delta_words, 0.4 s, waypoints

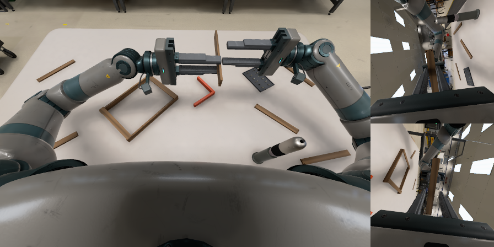R 132 285 366, -100 0 3, 1 -100 1, 44. L 89 287 321, 100 0 -3, 0 100 0, 24. Base. Camera 568, 0 91 42, 100 0 0

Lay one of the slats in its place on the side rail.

R left 27 near 5 tipright 1 L right 0 close 10
